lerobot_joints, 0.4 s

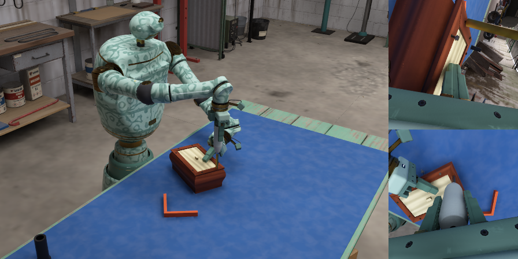R joints 106 17 -85 49 131 -122 24, 648 -181 252, 0 0 -100, 76 -65 0, 37. L joints 63 -9 -40 42 112 -76 -147, 576 -156 106, -7 -91 -40, -3 -40 91, 0. Torso joints 268. Base. Camera 1437 -1563 1087, -49 74 -45, 83 56 2
{"right_j1.pos": 105.8, "right_j2.pos": 17.4, "right_j3.pos": -84.7, "right_j4.pos": 49.0, "right_j5.pos": 131.1, "right_j6.pos": -121.7, "right_j7.pos": 23.9, "right_grip.pos": 33, "left_j1.pos": 63.1, "left_j2.pos": -8.5, "left_j3.pos": -40.3, "left_j4.pos": 41.5, "left_j5.pos": 111.5, "left_j6.pos": -75.8, "left_j7.pos": -147.0, "left_grip.pos": 0, "t1.pos": 268.4, "forward.pos": 0.0, "left.pos": 0.0, "turn_left.pos": 0.0}

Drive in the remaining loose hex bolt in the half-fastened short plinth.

{"right_j1.pos": 105.4, "right_j2.pos": 17.3, "right_j3.pos": -84.6, "right_j4.pos": 48.6, "right_j5.pos": 130.9, "right_j6.pos": -121.3, "right_j7.pos": 23.4, "right_grip.pos": 24, "left_j1.pos": 63.3, "left_j2.pos": -8.7, "left_j3.pos": -40.5, "left_j4.pos": 40.9, "left_j5.pos": 111.3, "left_j6.pos": -75.8, "left_j7.pos": -146.9, "left_grip.pos": 0, "t1.pos": 267.9, "forward.pos": 0.0, "left.pos": 0.1, "turn_left.pos": 0.0}
